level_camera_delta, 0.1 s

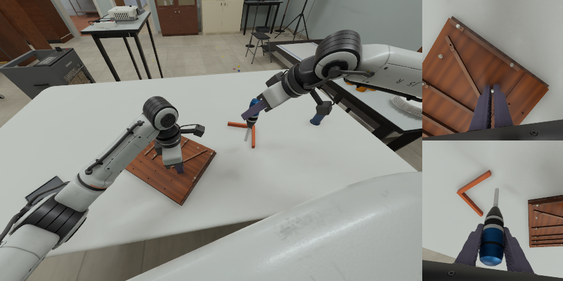R 135 314 387, -34 84 42, -78 0 -63, 37. L -114 464 252, 0 100 0, 24 0 -97, 6. Base. Head -20 50. Camera 496, 0 77 64, 100 0 0

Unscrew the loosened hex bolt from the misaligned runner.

R500499500500500500490 L500500500500500500507 B500500500
